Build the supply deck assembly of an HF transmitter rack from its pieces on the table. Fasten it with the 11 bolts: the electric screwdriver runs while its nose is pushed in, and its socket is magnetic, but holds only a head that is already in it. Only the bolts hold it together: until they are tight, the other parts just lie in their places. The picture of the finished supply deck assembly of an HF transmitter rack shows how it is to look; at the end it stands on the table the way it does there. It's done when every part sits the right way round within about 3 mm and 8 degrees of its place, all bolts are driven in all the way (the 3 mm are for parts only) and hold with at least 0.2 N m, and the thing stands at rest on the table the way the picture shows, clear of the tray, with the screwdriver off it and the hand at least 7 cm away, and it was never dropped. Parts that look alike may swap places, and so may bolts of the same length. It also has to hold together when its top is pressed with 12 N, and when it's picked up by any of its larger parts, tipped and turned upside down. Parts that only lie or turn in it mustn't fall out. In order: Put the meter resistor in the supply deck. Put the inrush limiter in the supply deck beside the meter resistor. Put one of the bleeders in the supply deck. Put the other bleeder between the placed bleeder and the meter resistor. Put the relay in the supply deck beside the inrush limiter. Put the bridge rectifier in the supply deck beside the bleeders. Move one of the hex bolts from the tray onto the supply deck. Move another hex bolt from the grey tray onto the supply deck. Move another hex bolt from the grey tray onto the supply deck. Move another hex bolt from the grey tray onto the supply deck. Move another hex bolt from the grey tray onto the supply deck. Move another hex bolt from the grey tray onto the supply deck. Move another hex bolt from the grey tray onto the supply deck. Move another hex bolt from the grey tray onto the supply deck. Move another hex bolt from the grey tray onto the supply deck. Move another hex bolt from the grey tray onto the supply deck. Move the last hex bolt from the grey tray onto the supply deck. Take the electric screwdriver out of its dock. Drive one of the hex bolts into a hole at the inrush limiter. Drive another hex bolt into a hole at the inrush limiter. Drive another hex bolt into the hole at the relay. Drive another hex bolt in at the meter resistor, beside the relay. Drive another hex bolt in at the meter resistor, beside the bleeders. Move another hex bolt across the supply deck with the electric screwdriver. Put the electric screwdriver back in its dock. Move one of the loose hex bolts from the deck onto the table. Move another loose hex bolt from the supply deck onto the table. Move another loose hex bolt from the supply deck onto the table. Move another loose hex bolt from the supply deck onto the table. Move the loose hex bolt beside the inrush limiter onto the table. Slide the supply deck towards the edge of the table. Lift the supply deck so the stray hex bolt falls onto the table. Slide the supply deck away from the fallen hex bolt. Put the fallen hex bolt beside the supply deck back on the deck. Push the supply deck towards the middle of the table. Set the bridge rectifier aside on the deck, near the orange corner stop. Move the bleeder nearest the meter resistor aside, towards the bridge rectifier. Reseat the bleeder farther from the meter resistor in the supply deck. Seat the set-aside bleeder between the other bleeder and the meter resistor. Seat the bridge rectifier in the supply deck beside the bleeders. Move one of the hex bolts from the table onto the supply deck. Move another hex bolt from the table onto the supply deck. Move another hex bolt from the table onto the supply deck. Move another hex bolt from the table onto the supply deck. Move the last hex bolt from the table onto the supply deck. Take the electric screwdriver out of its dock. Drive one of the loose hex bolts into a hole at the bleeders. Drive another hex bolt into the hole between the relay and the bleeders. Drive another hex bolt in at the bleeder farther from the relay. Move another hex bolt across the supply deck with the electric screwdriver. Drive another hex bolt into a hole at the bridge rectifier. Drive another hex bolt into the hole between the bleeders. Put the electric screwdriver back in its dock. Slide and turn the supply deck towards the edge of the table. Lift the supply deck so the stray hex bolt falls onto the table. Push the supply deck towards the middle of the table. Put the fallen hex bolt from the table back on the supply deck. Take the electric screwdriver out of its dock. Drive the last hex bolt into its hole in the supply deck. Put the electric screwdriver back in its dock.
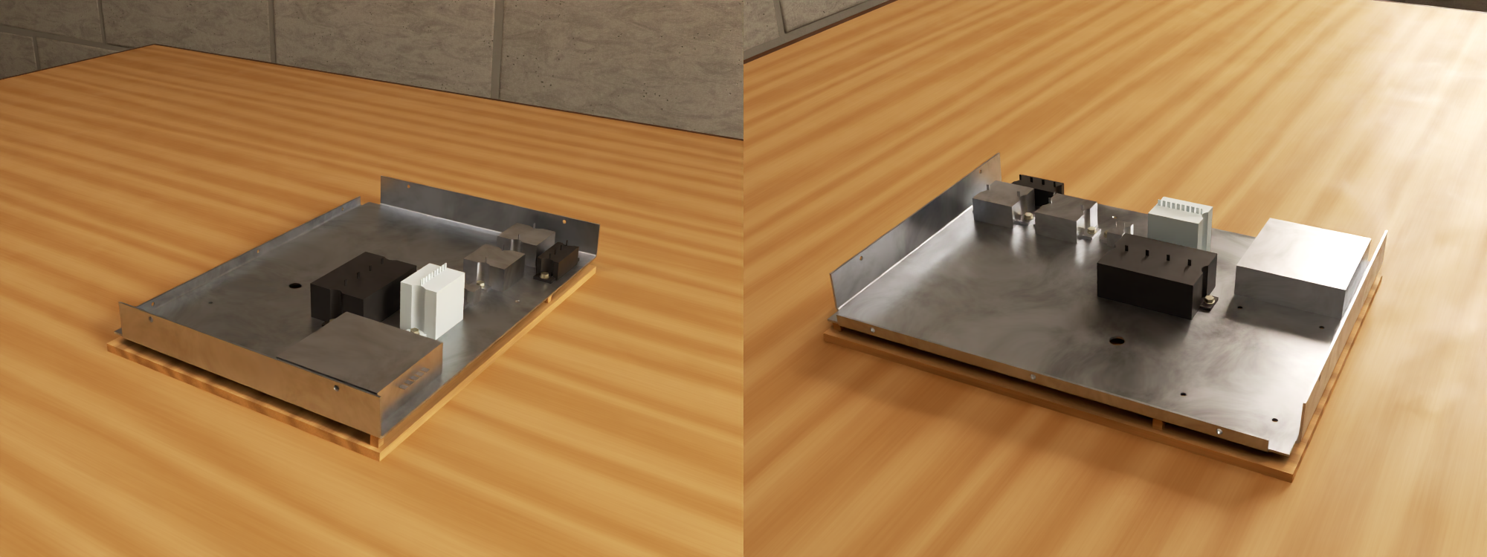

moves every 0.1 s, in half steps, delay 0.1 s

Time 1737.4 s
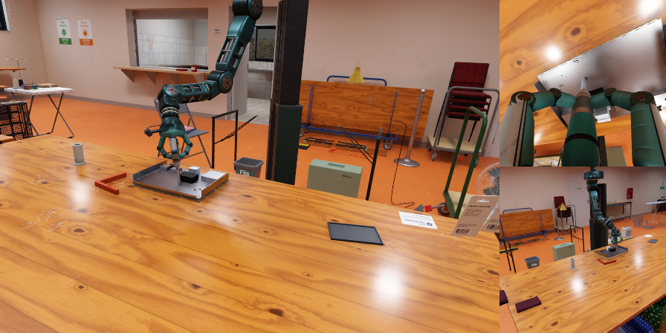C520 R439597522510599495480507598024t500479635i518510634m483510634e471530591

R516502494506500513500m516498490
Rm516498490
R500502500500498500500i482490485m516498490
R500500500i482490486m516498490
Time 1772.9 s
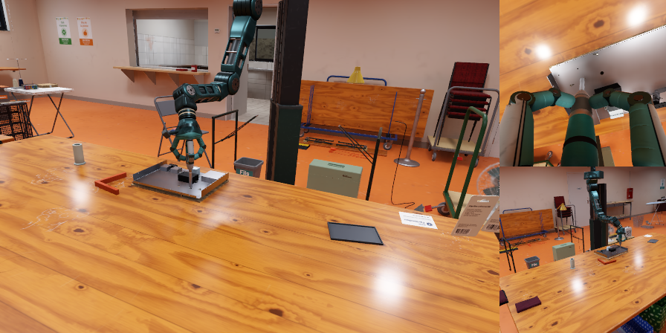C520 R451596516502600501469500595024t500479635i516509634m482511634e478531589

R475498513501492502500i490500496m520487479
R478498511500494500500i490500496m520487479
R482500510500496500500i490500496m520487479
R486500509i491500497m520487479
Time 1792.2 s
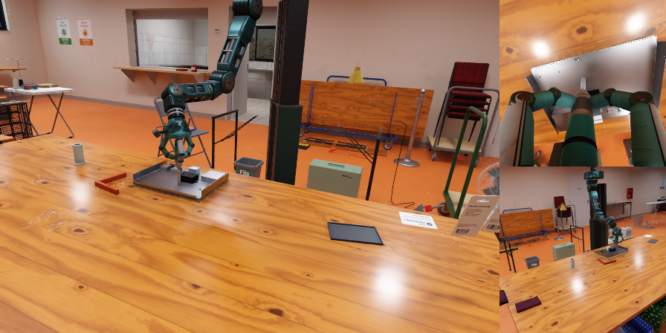C520 R440597522501600500462500593025t500479635i517510634m482510634e473530590

Ri490505497m516482480
Rt500512492i490505497m516482480
Ri490505497m516482480
Ri490505497m516482480
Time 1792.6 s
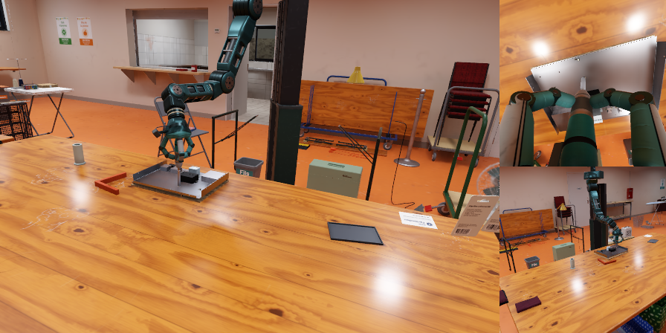C520 R440597522501600500462500593025t500479635i517510634m482510634e473530590

Ri490505498m516482481
Ri490505498m516482481
Ri490505497m516482480
Ri490505497m516482480
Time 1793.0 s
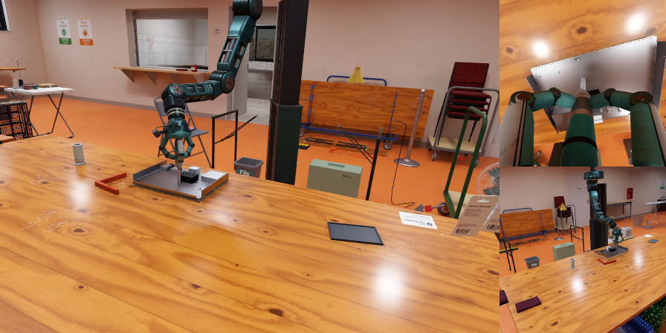C520 R440597522501600500462500593025t500479635i517510634m482510634e473530590

Ri490505497m516482480
R500496500i490505497m516482481
R500490500i490505497m516482481
R500482500i490505497m516482480
R497472503i490505497m516482481
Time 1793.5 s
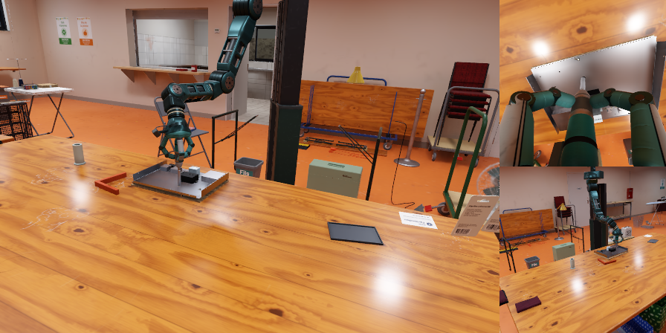C520 R440596522501600500462500592025t500479635i517510634m482510634e473530590

R492464509i490505497m516482481
R487462521i490505497m516482481
R481464539i490505497m516482481
R476472559i490505497m516482481
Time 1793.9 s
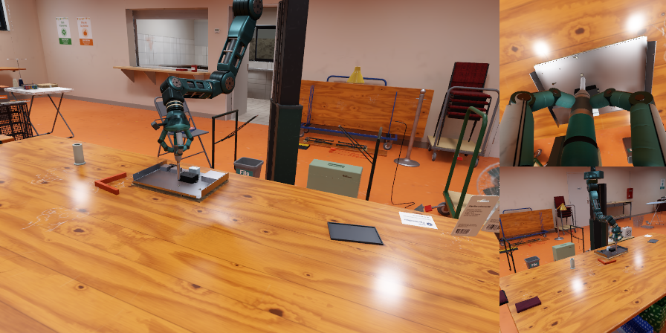C520 R439590524501600500462500592025t500479635i517510634m482510634e473531591

R467486577i490505497m516482481
R459496589i490505497m516482481
R453500594i490505497m516482481
R455504592i490505497m516482481
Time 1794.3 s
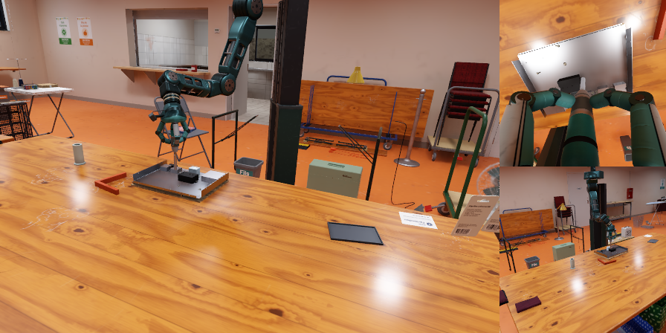C520 R432586539501600500462501593025t500479635i517510634m482510634e474534599

R461510584503500500500i490505497m516482481
R469516570i490505497m516482481
R477518550i490505497m516482481
R486518533i490505497m516482481
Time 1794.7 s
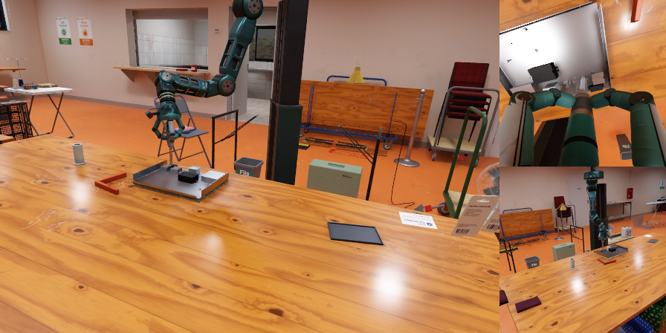C520 R424588557502600500462500593025t500479635i517510634m482510634e473535606

R494514515i490505497m516482481
R498510504i490505497m516482481
Ri490505497m516482481
Ri490505497m516482481
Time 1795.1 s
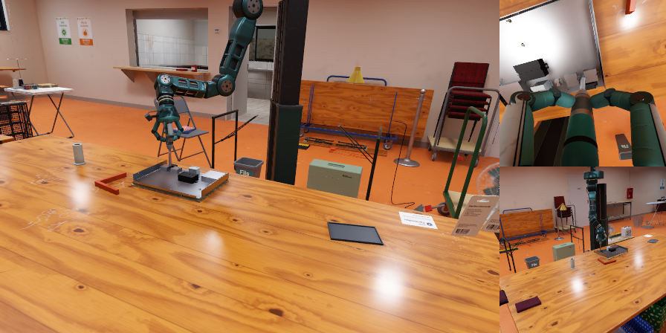C520 R422592561502600501462500593025t500479635i517510634m482510634e473535608

Ri490505497m516482481
Ri490505497m516482481
Ri490505497m516482481
Ri490505497m516482481
Ri490505497m516482481
Ri490505497m516482481
Ri490505497m516482481
Ri490505497m516482481
Ri490505497m516482481
R501500502i490505497m516482481
R503504500i490505497m516482481
R502508499i490505497m516482481
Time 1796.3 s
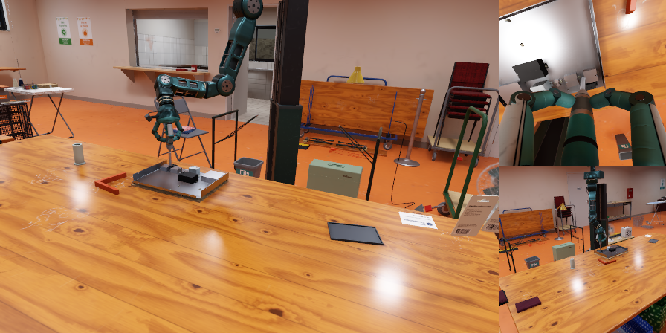C520 R422592561501600501462500593025t500479635i517510634m482510634e473535608

R503508497i490505497m516482481
R502506499i490505497m516482481
Ri489505497m516482481
Ri489505497m516482481
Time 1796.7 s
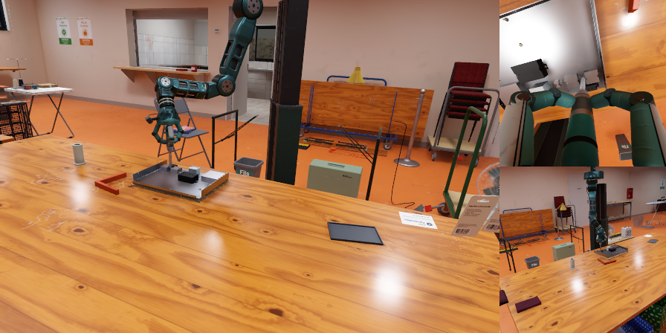C520 R423594561502600501462500593025t500479635i517510634m482510634e473535608

Ri489505497m516482481
Ri489505497m516482481
Ri489505497m516482481
Ri489505497m516482481
Ri489505497m516482481
R500500500i489505497m516482481
R499502498i489505497m516482481
R499502498i489505497m516482481
R499502498i489505497m516482481
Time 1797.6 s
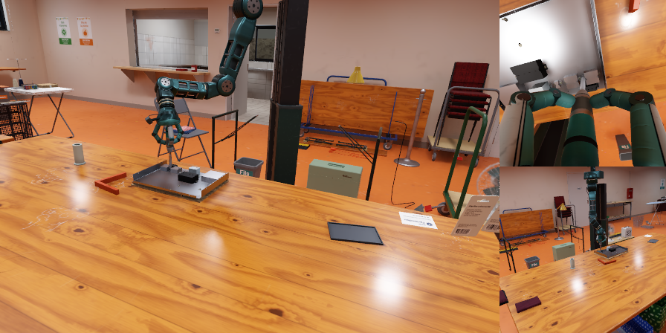C520 R422595561501600501462500593025t500479635i517510634m482510634e473535608

Ri489505497m516482481
Ri489505497m516482481
Ri489505497m516482481
Ri489505497m516482481
Ri489505497m516482482
Ri489505497m516482482
Ri489505497m516482482
Ri489505497m515482482
R500500500i489505497m515482482
Ri489505497m516482482
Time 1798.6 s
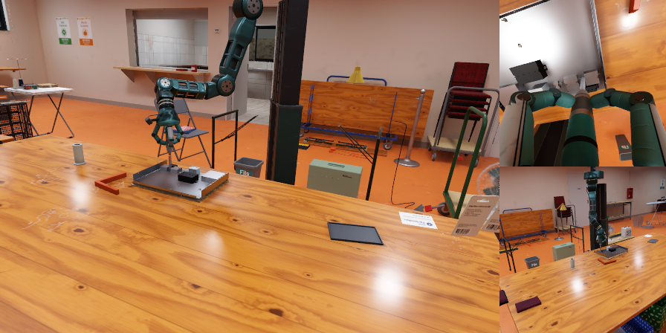C520 R422595561501600501462500593025t500479635i517510634m482510634e473535607

Ri489505497m516482481
Ri489505497m516482482
Ri489505497m515482482
R501498502i489505497m515482482
Ri489505497m516482482
Ri489505497m516482482
Ri489505497m516482482
R500500500i489505497m515482482
Ri489505497m515482482
Ri489505497m516482482
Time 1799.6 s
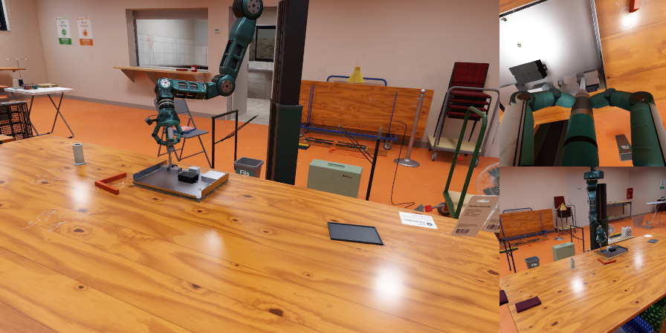C520 R422595561501600501462500593025t500479635i517510634m482510634e473535607

Ri489505497m516482482
Ri489505497m515482482
Ri489505497m515482482
Ri489505497m516482482
Ri489505497m516482482
R500500500i489505497m515482482
Ri489505497m515482482
Ri489505497m515482482
Ri489505497m516482482
Ri489505497m516482482
Ri489505497m515482482
Ri489505497m515482482
Ri489505497m515482482
R500500500i489505497m516482482
Ri489505497m516482482
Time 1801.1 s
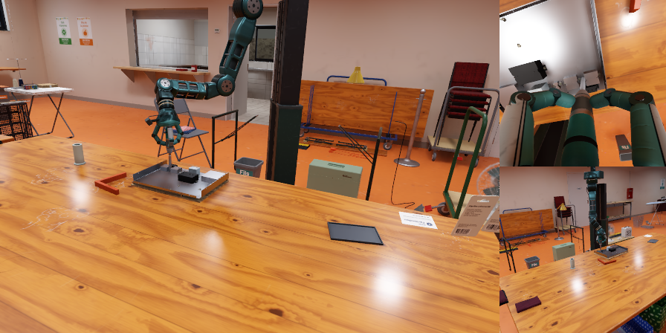C520 R422596561501600501462500593025t500479635i517510634m482510634e473535607

R500500500i489505497m515482482
Ri489505497m515482482
Ri489505497m515482482
Ri489505497m516482482
Ri489505497m516482482
Ri489505497m515482482
Ri489505497m515482482
Ri489505497m515482482
Ri489505497m515482482
Ri489505497m515482482
Ri489505497m515482482
Ri489505497m515482482
R502492499i489505497m515482482
R502486499i489505497m515482482
R500480500i489505497m515482482
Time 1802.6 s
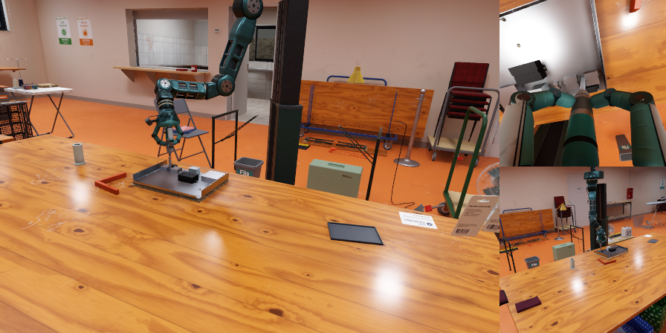C520 R422595561501600501462500593025t500479635i517510634m482510634e473535607

R501478502i489505497m515482482
R500482500i489505497m515482482
R500490500i489505497m515482482
Ri489505497m515482482
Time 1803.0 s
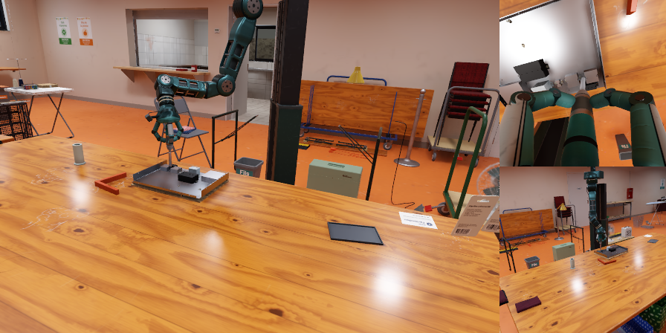C520 R422592561501600501462500593025t500479635i517510634m482510634e473535607

Ri489505496m515482482
R500498500i489505496m515482482
Ri489505496m515482482
Ri489505497m515482482
Ri489505497m515482482
Ri489505496m515482482
Ri489505496m515482482
Ri489505496m515482482
Ri489505496m515482482
Ri489505496m515482482
Ri489505496m515482482
Ri489505496m515482482
Ri489505496m515482482
Ri489505496m515482482
Ri489505496m515482482
Ri489505496m515482482
Ri489505496m515482482
Ri489505496m515482482
Ri489505496m515482482
Ri489505496m515482482
Ri489505496m515482482
Ri489505496m515482482
Ri489505496m515482482
Ri489505496m515482482
Ri489505496m515482482
Ri489505496m515482482
Ri489505496m515482482
Ri489505496m515482482
Ri489505496m515482482
Ri489505496m515482482
Ri489505496m515482482
Ri489505496m515482482
Ri489505496m515482482
Ri489505496m515482482
Ri489505496m515482482
Ri489505496m515482482
Ri489505496m515482482
Ri489505496m515482482
R500496500i489505496m515482482
R502490499i489505496m515482482
R504482492i489505496m515482482
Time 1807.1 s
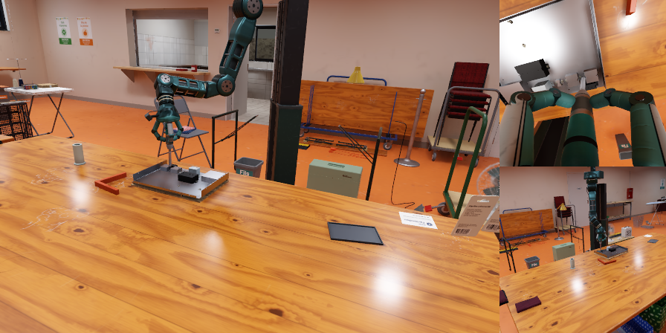C520 R422591561502600501462500593025t500479635i517510634m482510634e473535607

R509478477i489505496m515482482
R517478458i489505496m515482482
R527482436i489505496m515482482
R534488419i489505496m515482482
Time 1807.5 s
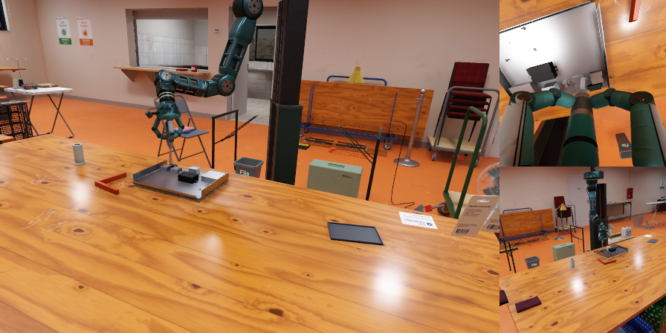C520 R425587554501600501462500593025t500479635i517510634m482510634e473535606

R540494404i489505496m515482482
R541498399i489505496m515482482
R539504406i489505496m515482482
R533510421i489505496m515482482
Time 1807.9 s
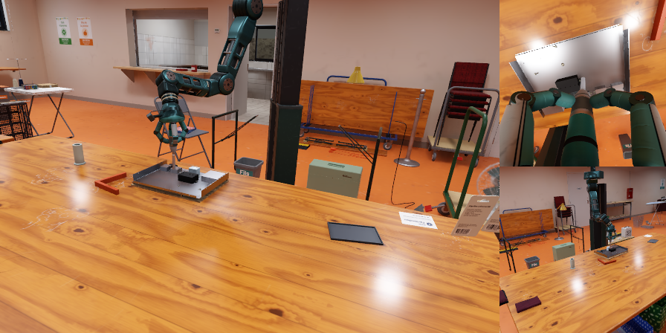C520 R433586534501600501462499593025t500479635i517510634m482510633e472533597

R527514441i489505496m515482482
R518514462i489505496m515482482
R509514482i489505496m515482482
R503510495i489505496m515482482
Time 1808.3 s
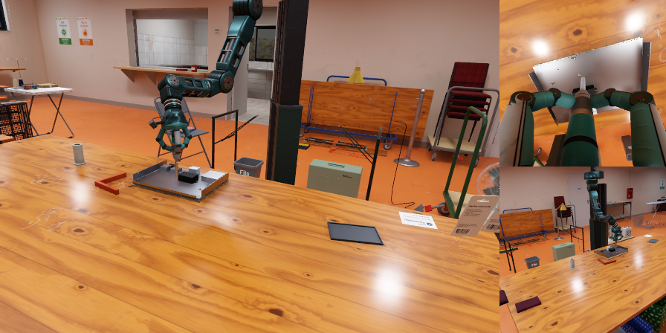C520 R438590523501600501462499593025t500479635i517510634m482510633e472530590

Ri489505496m515482482
R501500502i489505496m515482482
Ri489505496m515482482
Ri489505496m515482482
Ri489505496m515482482
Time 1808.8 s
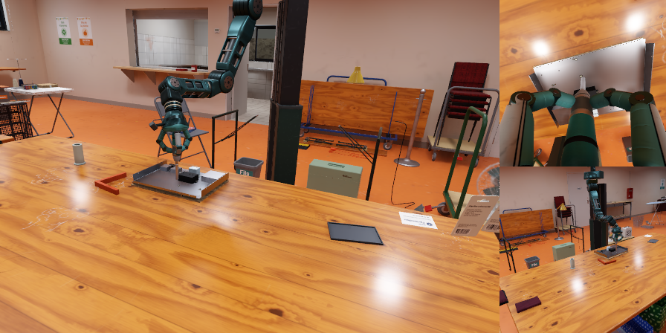C520 R438591522501600501462500593025t500479635i517510634m482510633e472530589

Ri489505496m515482482
Ri489505496m515482482
Ri489505496m515482482
Ri489505496m515482482
Ri489505496m515482482
Ri489505496m515482482
Ri489505496m515482482
Ri489505496m515482482
Ri489505496m515482482
Ri489505496m515482482
Ri489505496m515482482
Ri489505496m515482482
Ri489505496m515482483
Ri489505496m515482483
Ri489505496m515482483
Ri489505496m515482483
Ri489505496m515482483
Ri489505496m515482483
Ri489505496m515482483
Ri489505496m515482483
Ri489505496m515482483
Ri489505496m515482483
Rt500512491i489505496m515482483
Ri489505496m515482483
Ri489505496m515482483
Ri489505496m515482483
Ri489505496m515482483
Ri489505496m515482483
Ri489505496m515482483
Ri489505496m515482483
Ri489505496m515482483
Ri489505496m515482483
Ri489505496m515482483
Ri489505496m515482483
Ri489505496m515482483
R497500503497500497500i489505496m515482483
R489502506494500489500i489505496m515482483
R484506508493500482500i489505496m515482483
R480508507491500479500i488505496m515482483
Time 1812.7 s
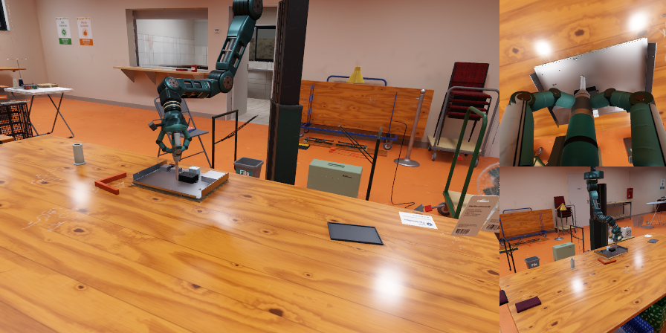C520 R438591523505600499462503593025t500479635i517510634m482510633e471530590

R477510506492500481500i488505496m515482483
R479512509493500482500i488505496m515482483
R484512508493500485500i488505496m515482483
R488512507495500488500i488505496m515482483
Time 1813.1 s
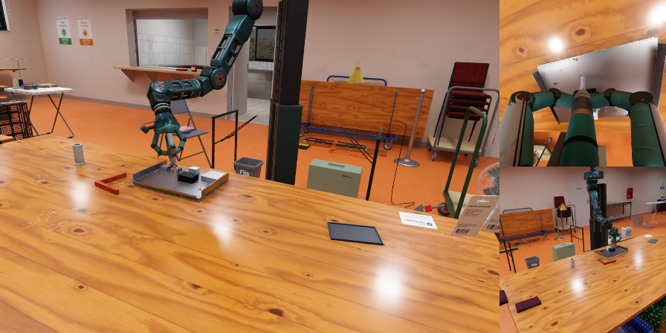C520 R434594524519598493463513592025t500479635i517510634m482510633e463526589

R491510505496500493500i488505496m515482483
R494506505i488505496m515482483
R497504503i488505496m515482483
R497504503i488505496m515482483
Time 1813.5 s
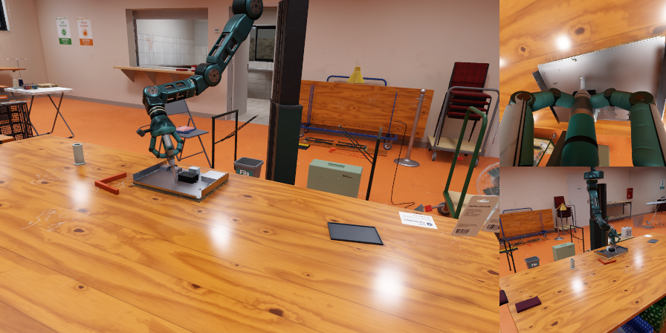C520 R432596526525596490464518592025t500479635i517510634m482510633e459523588

Ri488505496m515482483
R498502501i488505496m515482483
Ri488505496m515482483
Ri488505496m515482483
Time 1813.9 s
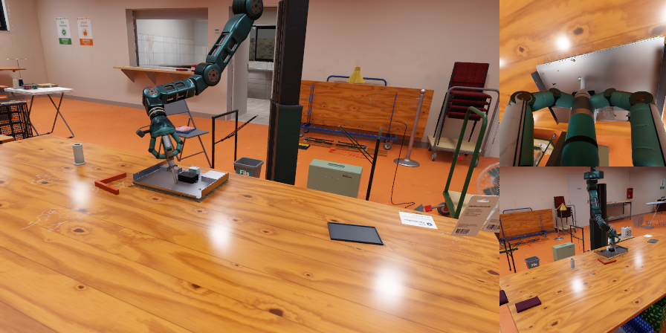C520 R431597526525596490464518592025t500479635i517510634m482510633e458523588

Ri488505496m515482483
Ri488505496m515482483
Ri488505496m515482483
Ri488505496m515482483
Ri488505496m515482483
R500500500i488505496m515482483
R502502499i488505496m515482483
R502504499i488505496m515482483
Ri488505496m515482483
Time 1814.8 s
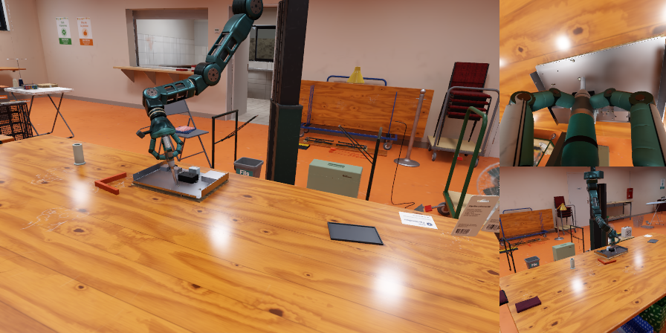C520 R431598526525596490464518592025t500479635i517510634m482510633e458523587

R500502500i488505496m514482484
Ri488505496m515482484
Ri488505496m515482484
Ri488505496m515482484
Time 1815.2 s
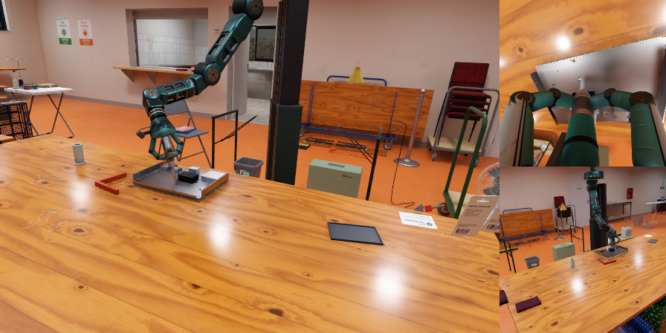C520 R431598526525596490464518592025t500479635i517510634m482510633e458522587

Ri488505496m514482484
Ri488505496m514482484
Ri488505496m515482484
Ri488505496m515482484
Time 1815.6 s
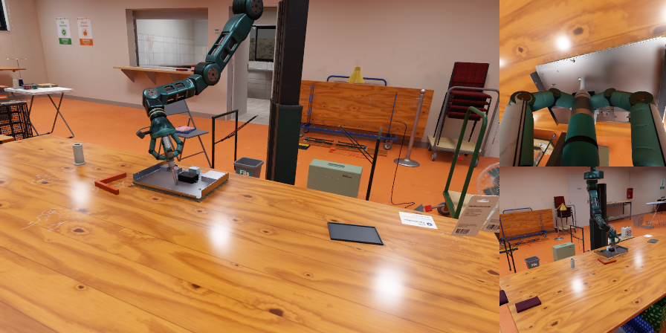C520 R431598526525596490464518592025t500479635i517510634m482510633e458522587

Ri488505496m514482484
Ri488505496m514482484
Ri488505496m515482484
Ri488505496m515482484
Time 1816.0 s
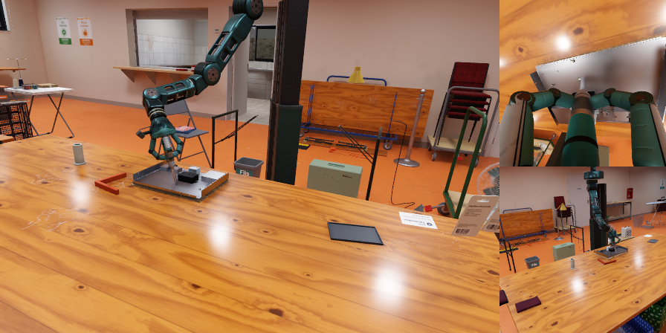C520 R431598526525596490464518592025t500479635i517510634m482510633e458522587

Ri488505496m514482484
Ri488505496m514482484
Ri488505496m515482484
Ri488505496m515482484
Ri488505496m514482484
Ri488505496m514482484
Ri488505496m514482484
Ri488505496m515482484
Rt500512492i488505496m515482484
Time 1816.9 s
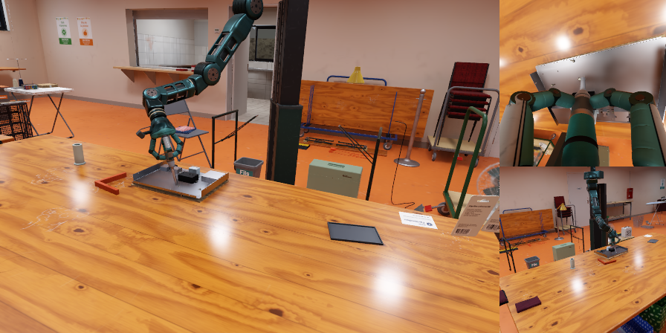C520 R431598526525596490464518592025t500479635i517510634m482510633e458522587

Ri488505496m514482484
Ri488505496m514482484
Ri488505496m515482484
Ri488505496m515482484
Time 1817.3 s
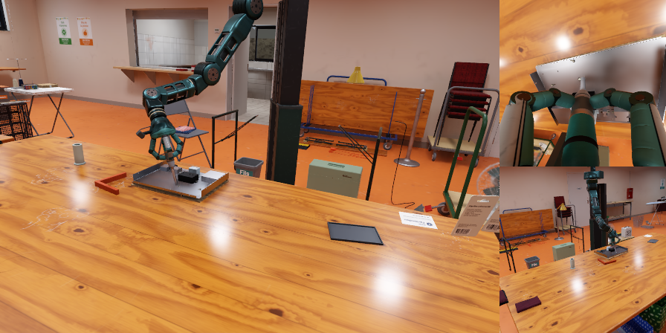C520 R431598526525596490464518592025t500479635i517510634m482510633e458522587

Ri488505496m514482484
Ri488505496m514482484
Ri488505496m515482484
Ri488505496m515482484
